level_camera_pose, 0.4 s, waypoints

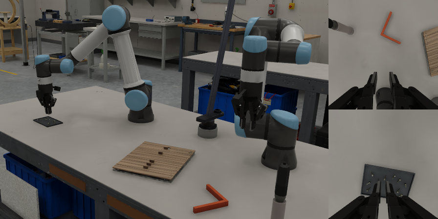R -617 632 2015, 5 100 3, 85 -2 -53, 10. L 304 427 1272, 0 100 -2, -75 1 66, 28. Camera 698, 1 29 96, 100 -3 0
R346658754505600503585498447010 L576607568500600498425501566028

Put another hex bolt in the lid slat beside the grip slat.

R343660755503600505583500444010
